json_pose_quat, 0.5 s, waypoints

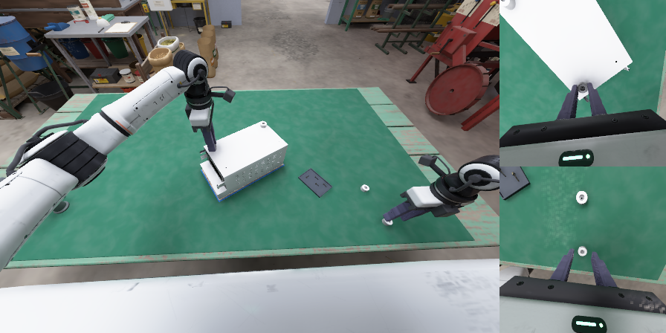R 303 -493 52, 0 0 -100, -2 -100 0, 44. L 561 109 153, 0 -1 -100, -100 1 0, 24. Base. Camera 142 -4 591, 58 -3 -81, -5 -100 0
{"right": {"position": [0.303, -0.493, 0.052], "rotation": [0.002, -1.000, 0.008, 0.001], "gripper": 0.044}, "left": {"position": [0.561, 0.109, 0.153], "rotation": [0.003, 0.702, -0.712, 0.001], "gripper": 0.024}, "base": [0.000, 0.000, 0.000]}

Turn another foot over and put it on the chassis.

{"right": {"position": [0.303, -0.494, 0.052]}, "left": {"position": [0.561, 0.109, 0.151], "rotation": [0.000, 0.702, -0.712, -0.001], "gripper": 0.036}}
